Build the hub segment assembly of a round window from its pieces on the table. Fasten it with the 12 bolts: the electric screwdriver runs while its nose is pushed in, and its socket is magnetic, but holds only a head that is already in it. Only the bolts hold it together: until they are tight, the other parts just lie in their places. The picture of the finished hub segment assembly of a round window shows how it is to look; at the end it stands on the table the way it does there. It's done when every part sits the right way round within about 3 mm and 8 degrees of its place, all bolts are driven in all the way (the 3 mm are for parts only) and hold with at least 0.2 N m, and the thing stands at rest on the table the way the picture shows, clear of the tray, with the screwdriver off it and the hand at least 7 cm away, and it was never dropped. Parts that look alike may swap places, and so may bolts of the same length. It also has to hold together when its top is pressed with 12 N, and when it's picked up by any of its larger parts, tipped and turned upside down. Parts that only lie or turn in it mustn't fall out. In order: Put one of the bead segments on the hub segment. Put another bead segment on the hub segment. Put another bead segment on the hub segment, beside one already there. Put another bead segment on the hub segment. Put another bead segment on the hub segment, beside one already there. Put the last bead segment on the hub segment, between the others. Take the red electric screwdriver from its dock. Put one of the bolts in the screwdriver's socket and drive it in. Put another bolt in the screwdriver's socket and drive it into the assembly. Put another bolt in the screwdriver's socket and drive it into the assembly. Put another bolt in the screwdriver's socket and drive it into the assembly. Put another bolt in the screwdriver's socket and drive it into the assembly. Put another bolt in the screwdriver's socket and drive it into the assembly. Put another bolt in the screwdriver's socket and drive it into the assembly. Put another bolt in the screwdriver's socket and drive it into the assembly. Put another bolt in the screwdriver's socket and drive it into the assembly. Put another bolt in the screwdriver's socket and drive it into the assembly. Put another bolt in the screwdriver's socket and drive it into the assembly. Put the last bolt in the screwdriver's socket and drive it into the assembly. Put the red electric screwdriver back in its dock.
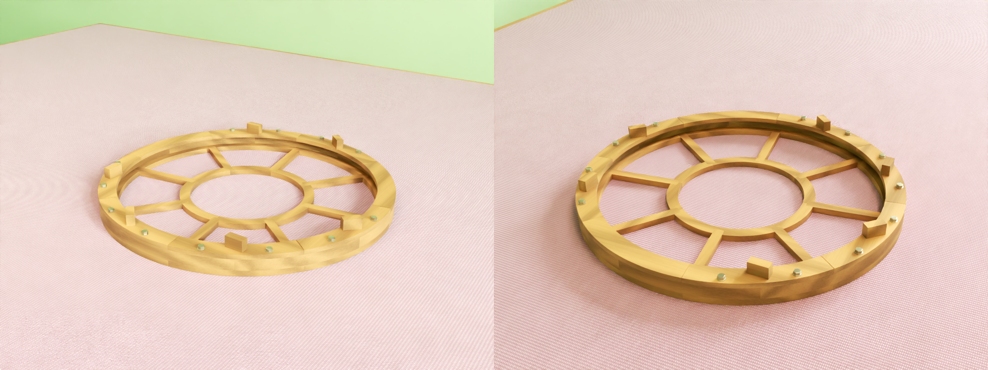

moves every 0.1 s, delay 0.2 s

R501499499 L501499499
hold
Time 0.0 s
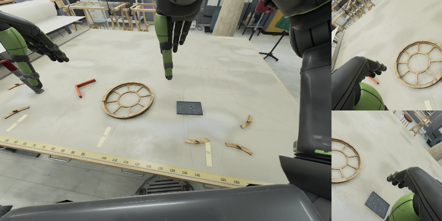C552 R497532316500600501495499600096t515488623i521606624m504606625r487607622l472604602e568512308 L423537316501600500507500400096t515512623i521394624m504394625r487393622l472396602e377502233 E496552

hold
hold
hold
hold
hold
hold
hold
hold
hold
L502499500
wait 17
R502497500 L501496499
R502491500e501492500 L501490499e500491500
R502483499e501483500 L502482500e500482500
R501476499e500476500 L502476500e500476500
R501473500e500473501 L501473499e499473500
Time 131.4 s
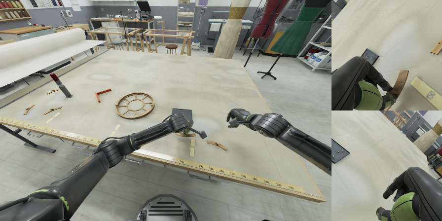C545 R581613340501598522507478597010t515529624i515564625m507544574r490540566l479539559e624575245 L526635339501600500447500415000t515465625i517447626m506455566r490458559l478459554e441603296 E500545

hold
hold
hold
hold
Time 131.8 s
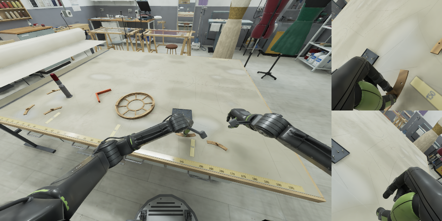C545 R581613340501598522507478597010t515529624i515564625m507544574r490540566l479539559e624575245 L526635339501600500447500415000t515465625i516447626m506455566r490458559l478459554e441603296 E500545

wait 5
L495494501
L489487504
L479483508500501500500e484490508
L468482512
L461486515499501500500
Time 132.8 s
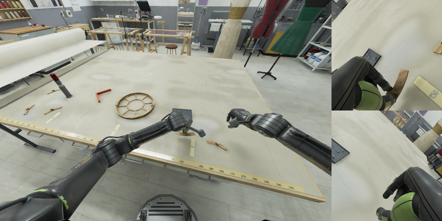C545 R581613340501598522507478597010t515529624i515564625m507544574r490540566l479539559e624575245 L524632341501600500447501415000t515465625i516447626m506455566r490458559l478459554e439602297 E500545

L457493516
L455497517499501501500
L454497517499502501500
L455497518
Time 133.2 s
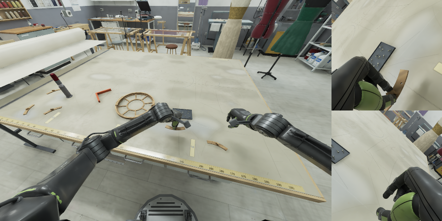C545 R581613340501598522507478597010t515529624i515564625m507544574r490540566l479539559e625575245 L508627347500600499446500416000t515465625i516447626m506455566r490458559l478459554e426598298 E500545

L455499518500501500500
L456500518499501500500
L456500518499501500500
L456500517
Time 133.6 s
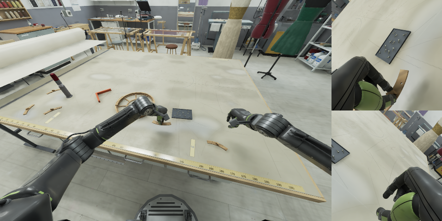C545 R581613340501598522507478597010t515529624i515564625m507544574r490540566l479539559e625575245 L486626357499600498444498417000t515465625i516447626m506455566r490458559l478459554e410595295 E500545

L455500517500501501500e478489494
L456499517
L456497519500501500500
L456497519499501500500
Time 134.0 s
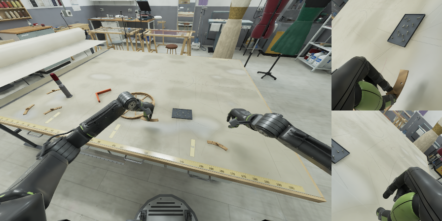C545 R581613340501598522507478597010t515529624i515564625m507544574r490540566l479539559e625575244 L469627364499600497443497418000t515465625i516447626m506455566r490458559l478459554e403591293 E500545

L456498519499501500500
L456500518500501500500
L457503516500501501500
L463506514500501501500
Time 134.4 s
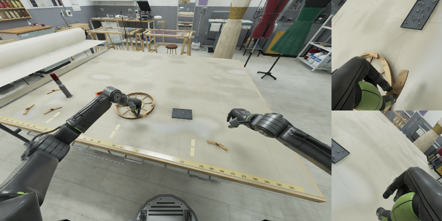C545 R581613340501598522507478597010t515529624i515564625m507544574r490540566l479539559e625575244 L450626373498600496441496419000t515465625i516447626m506455566r490458559l478459554e397587292 E500545

L472512510
L480517508
L483521507500501500500
L488517505
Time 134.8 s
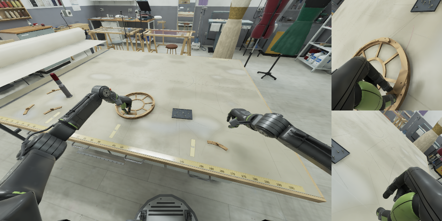C545 R581613340501598522507478597010t515529624i515564625m507544574r490540566l479539559e625575244 L434630380498600496440495420000t515465625i516447626m506455566r490458559l478459554e397585292 E500545

hold
hold
hold
hold
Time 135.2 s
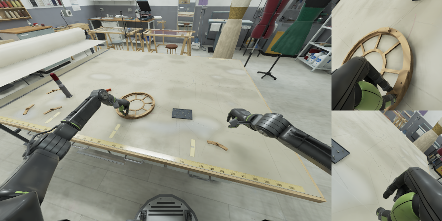C545 R581613340501598522507478597010t515529624i515564625m507544574r490540566l479539559e625575244 L429637382498600495439495421000t515465625i516447626m506455566r490458559l478459554e399587293 E500545

hold
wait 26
Lt501489497
hold
hold
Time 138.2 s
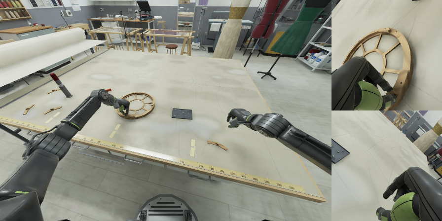C545 R581613340501598522507478597010t515529624i515564625m507544574r490540566l479539559e625575244 L429636382498600495439495421000t515465625i516447626m506455566r490458559l478459554e399587293 E500545

Li501504498
Li501504498
Li501504498
hold
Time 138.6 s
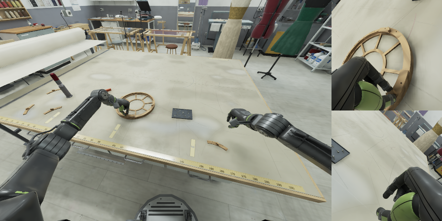C545 R581613340501598522507478597010t515529624i515564625m507544574r490540566l479539559e625575244 L429636382498600495439495421000t515465625i516447626m506455566r490458559l478459554e399587293 E500545

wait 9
Lt502489497
hold
hold
hold
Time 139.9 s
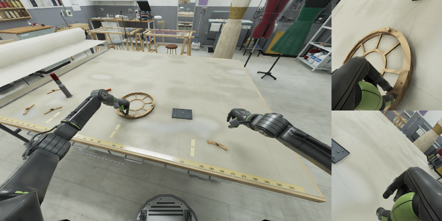C545 R581613340501598522507478597010t515529624i515564625m507544574r490540566l479539559e625575244 L429636382498600495439495421000t515465625i517447626m506455566r490458559l478459554e399587293 E500545

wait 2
L499501499
L497505500500501500500
L497507500500501499500
L499505499500501499500
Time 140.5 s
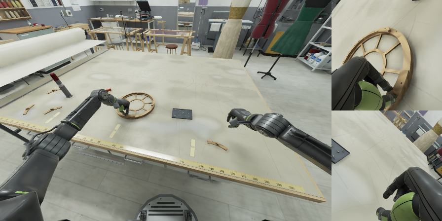C545 R581613340501598522507478597010t515529624i515564625m507544574r490540566l479539559e625575244 L429637382498600495439495421000t515465625i517447626m506455566r490458559l478459554e399587293 E500545

L500502499
L501501501
L502501501
L501501501
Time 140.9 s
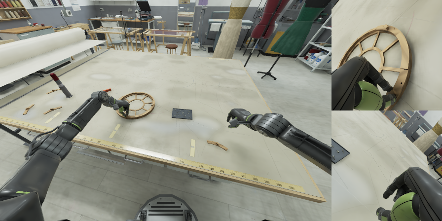C545 R581613340501598522507478597010t515529624i515564625m507544574r490540566l479539559e625575244 L429639382498600495438495422000t515465625i517447626m506455566r490458559l478459554e400587293 E500545

L500501500
L500500500
L500500500
hold
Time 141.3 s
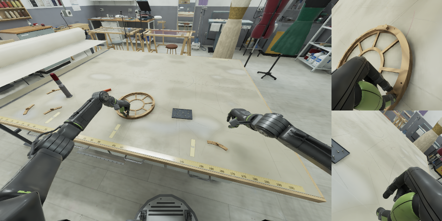C545 R581613340501598522507478597010t515529624i515564625m507544574r490540566l479539559e625575244 L429640383498600495438495422000t515465625i517447626m506455566r490458559l478459554e401587294 E500545

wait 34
Li500504498
hold
hold
Lt501489497
hold
hold
hold
hold
hold
hold
hold
hold
hold
hold
hold
hold
hold
Lt501491498i501503499
Lt500496499i500501500
Lt500501500i500499500
Lt500506500i499493501
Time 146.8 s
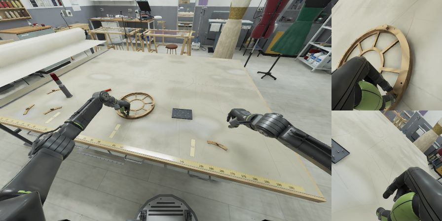C545 R581613340501598522507478597010t515529624i516564625m507544574r490540566l478539559e625575245 L429640383498600495438495422000t515465625i516447626m506455566r490458559l478459554e401587294 E500545

Lt500508500i498488501m500500501r500501501l500500501
Lt500512499i497479501m500501504r500502503
Lt500510499i499487499m500500505r500502504l500500503
Lt500502500i500495499m500500502r500502503l500500502
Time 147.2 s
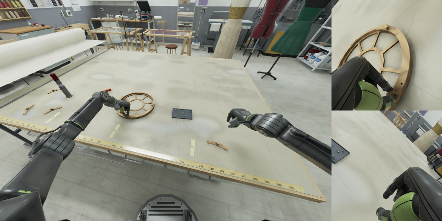C545 R581613340501598522507478597010t515529624i515564625m507544574r490540566l478539560e625575244 L429640383498600495438495422002t515468625i516446626m506455566r490458559l479459554e401587294 E500545

Lt500497500i500502499m500500502r500500504l500501504
Lt500495500m500500502l500502503
hold
L499494499i500501500m500500502r500499501
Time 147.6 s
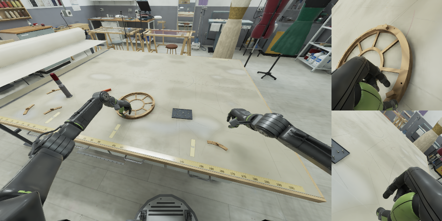C545 R581613340501598522507478597010t515529624i515564625m507544574r490540566l478539560e625575244 L429641383498600495438495422014t515474625i515434626m506456570r490461563l478459557e401588294 E500545

L499489499m500500502
L500482499
L500479498
L500484498
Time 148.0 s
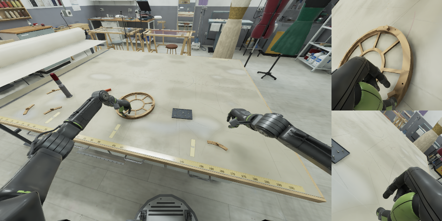C545 R581613340501598522507478597010t515529624i515564625m507544574r490540566l478539560e625575244 L429638383498600495438495422010t515471624i515435625m507456573r490460566l478461559e400587294 E500545

hold
hold
hold
hold
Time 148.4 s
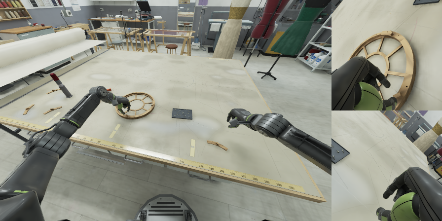C545 R581613340501598522507478597010t515529624i515564625m507544574r490540566l478539560e625575244 L429633383498600495438495422010t515471624i515435625m507456574r490460566l478461559e399585294 E500545

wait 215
Rt500499500i500501500
R497499497499504500500 L498494495501497500500
R493499494498510500500 L496487490502494499500
R489499489497517501500i500501500 L492478482504489498500e473497478
R487501485495523501500 L489470474505484497500
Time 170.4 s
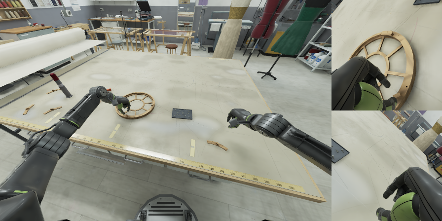C545 R581613340502598521509479597011t515529624i515564625m507544574r490540566l478539560e625576245 L429632382498600496440496420010t515471624i515435625m507456574r490460566l478461559e398585293 E500545

R488507485494526501500 L487469469506482497500
R491516487494525502500 L487474466506482497500
R494522489495524502500 L487481464506482497500
R496526492495523502500 L486487461506482498500
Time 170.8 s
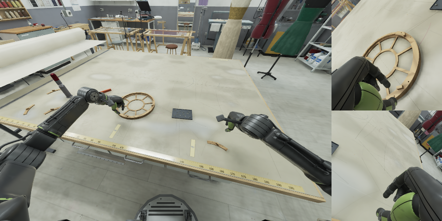C545 R576615335505599514540485591011t515528624i515565625m507544574r490540566l478539560e618589253 L425621373502600504458504409010t515471624i515435625m507456574r490460566l478461559e384584280 E500545

R496527493496523503500 L484492458506481498500
R495526493496523503500e478521510 L483496457506481499500
R496523493496520503500 L486498462505484499500
R498516495498515502500 L491498472504489499500
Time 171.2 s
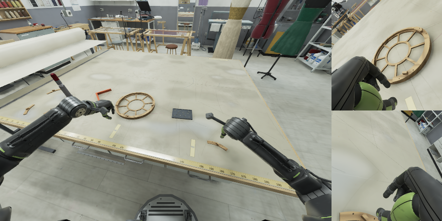C545 R574626331504600505570493571011t515528624i515565625m507544574r490540566l478539560e608600258 L418615356502599515486515402010t515471624i515435625m507456574r490460566l478461559e371579262 E500545

R500510497499509501500 L495498483502493500500
hold
hold
hold
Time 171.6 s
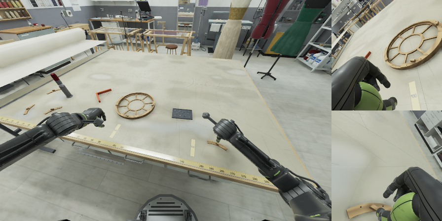C545 R573634329501600501585498553011t515528624i515565625m507544574r490540566l478539560e602606261 L413614344500598522504522402010t515471624i515435625m507456574r490460566l478461559e365572250 E500545

hold
R500499499
hold
hold
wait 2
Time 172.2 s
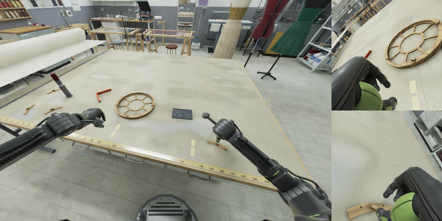C545 R573634329501600501585499553011t515528624i515565625m507544574r490540566l478539560e602606261 L413614344500598521505521402010t515471624i515435625m507456574r490460566l478461559e365572250 E500545

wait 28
R501501499t500501500i500499500
R501511498500501501500t500505499i500495499m500500499r500500499l501500499
R502521498t500506499i500494499m500500497r500500497l501500497
R502520498t500506499 L501499498
R501514498i500497499m500500497r500500497
R500508498t500497501i500503501m500500502r500500502l500500502
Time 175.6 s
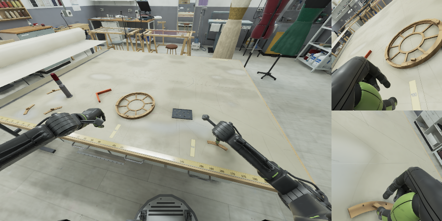C545 R573639329500600501585499552006t515532624i515561625m507544573r490540565l479539558e601607259 L413614344500598521505521402010t515471624i515435625m507456574r490460566l478461559e365572250 E500545

R500504499r500500502l500500502
R500502500
R500502500r500500501l500500501
R500501499t500499500m500500501
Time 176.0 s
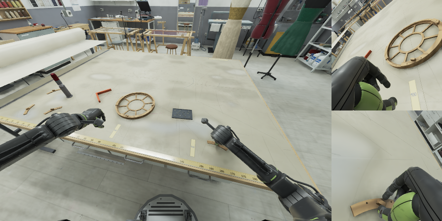C545 R573644328500600501585499552006t515532624i516562625m507544573r490540565l479539558e601608257 L413614344500598521505521402010t515471624i515435625m507456574r490460566l478461559e365571250 E500545

hold
Rt500505500i500495500
hold
Rt500505500i500494500
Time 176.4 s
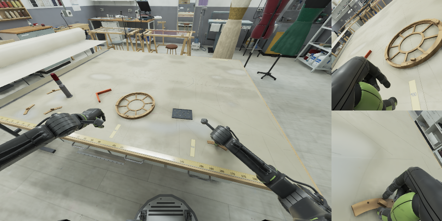C545 R573644328500600501585499552008t515531624i516563626m507544574r490540566l479539559e601609257 L413614344500598521505521402010t515471624i515435625m507456574r490460566l478461559e365571250 E500545

Ri501494500
Rt500503499i501495499m500500499
Rt500506498i501494497m500500497r500500498l500500498
Ri501494497r500500497
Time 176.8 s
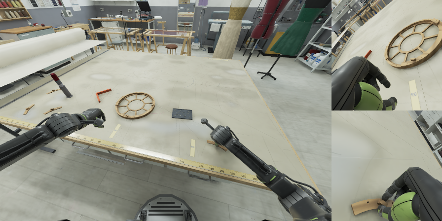C545 R573644328500600501585499552002t515534625i516558627m507544574r490540566l479539559e601609257 L413614344500598521505521402010t515471624i515435625m507456574r490460566l478461559e365571250 E500545

Rt500507498i501493498m500500497l500500497
R501499499m500500497r500500497
R501492499t501506499m500500497r500500497l500500498
R500484499m500500497l500501498
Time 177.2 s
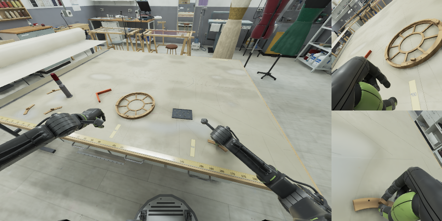C545 R573644328500600501585499552000t515536624i516556625m507544571r490540563l479539557e601609257 L413614344500598521505521402010t515471624i515435625m507456574r490460566l478461559e365571250 E500545

R500474499m500500497r500501498e504493509
R501469499l500501498
R500472500e510482515
R500479500t502506498i501495498r499501499e518471518
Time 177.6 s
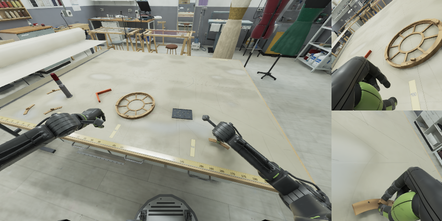C545 R573634328500600501585499552000t514536624i516555625m507544567r491541560l479540554e602606260 L413614344500598521505521402010t515471624i515435625m507456574r490460566l478461559e365571250 E500545

R501489499e514478512
hold
hold
hold
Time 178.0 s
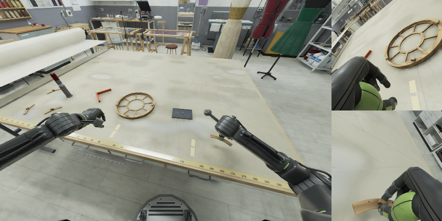C545 R573629328501600501585499552000t515537624i516556625m507544566r490542559l478541553e607598265 L413614344500598521505521402010t515471624i515435625m507456574r490460566l478461559e365571250 E500545

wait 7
Rt502506499
hold
hold
Rt502506498
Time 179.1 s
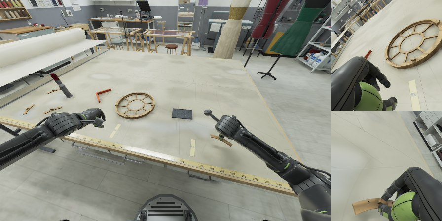C545 R573629328500600501585499552000t515537624i516556625m507544566r490542559l478541553e607598265 L413614344500598521505521402010t515471624i515435625m507456574r490460566l478461559e365571250 E500545

hold
hold
hold
hold
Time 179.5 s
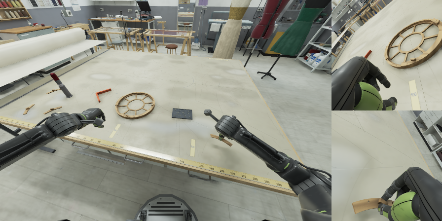C545 R573629328500600501585499552000t515537624i516556625m507544566r490542559l478541553e607598265 L413614344500598521505521402010t515471624i515435625m507456574r490460566l478461559e365571250 E500545

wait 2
B500501500
B502505500
B505511500
B507517500
L497501501 B509522500
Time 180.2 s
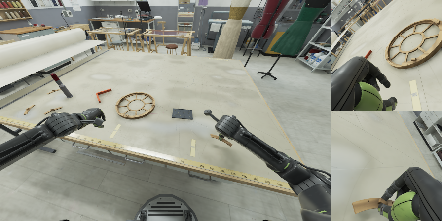C545 R572629328500600501585499552000t515537624i516556625m507544566r490542559l478541553e607598265 L412613344499598521504521402010t515471624i515435625m507456574r490460566l478461559e365571250 E500545

R498498500 B512528500
B514534500
B516539500
B518543500
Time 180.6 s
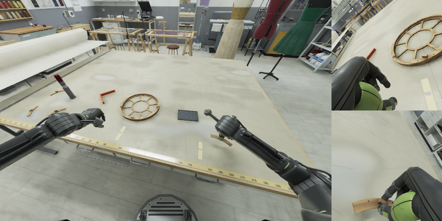C545 R573629328500600501585499552000t515537624i516556625m507544566r490542559l478541553e608598264 L412614344499598521505521402010t515471624i515435625m507456574r490460566l478461559e366571249 E500545

Ri500495499 B520547500
B522551500
B524555500
Ri501494498 B525558500
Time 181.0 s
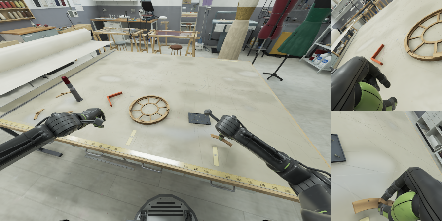C545 R573628328500600501585499552000t515537624i516556626m507544566r490542559l478541553e610598264 L413614344500598521504521402010t515471624i515435625m507456574r490460566l478461559e368571249 E500545

B526561500
B526563500
B527565500
B527565500
